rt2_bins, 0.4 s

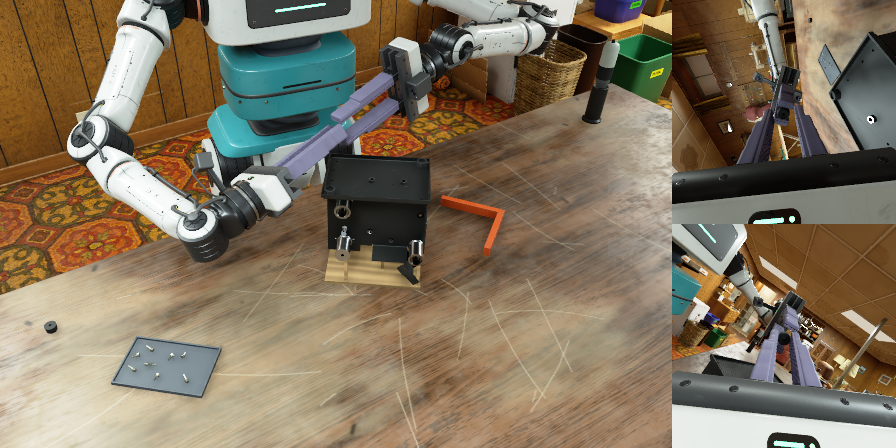R 453 -56 297, -34 91 25, 87 20 46, 19. L 444 -33 302, 34 -91 -25, -2 26 -97, 32. Base. Camera 1245 -359 798, -73 28 -63, 37 93 -1

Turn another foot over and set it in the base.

0 128 128 128 128 128 128 255 128 128 128 128 128 128 254 128 128 128
